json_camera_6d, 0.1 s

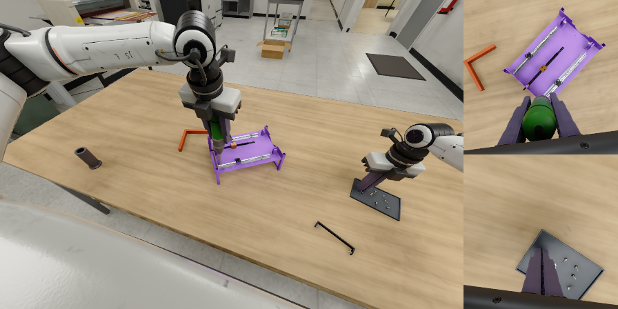R 477 122 588, 0 65 76, 98 14 -12, 2. L -36 -54 479, 8 48 87, 92 31 -25, 37. Base. Head 18 50. Camera 542, 0 -65 -76
{"right": {"position": [0.477, 0.122, 0.588], "rotation": [0.188, -0.747, 0.638, 0.982, 0.144, -0.122], "gripper": 0.002}, "left": {"position": [-0.036, -0.054, 0.479], "rotation": [0.389, -0.819, 0.421, 0.918, 0.306, -0.253], "gripper": 0.037}, "base": [0.000, 0.000, 0.000], "head": [0.321, 0.867]}

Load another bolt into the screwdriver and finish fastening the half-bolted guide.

{"right": {"position": [0.477, 0.122, 0.588], "rotation": [0.189, -0.746, 0.639, 0.982, 0.144, -0.122], "gripper": 0.000}, "left": {"position": [-0.036, -0.056, 0.477], "rotation": [0.390, -0.819, 0.422, 0.917, 0.305, -0.256], "gripper": 0.000}, "base": [0.000, 0.000, 0.000], "head": [0.321, 0.867]}
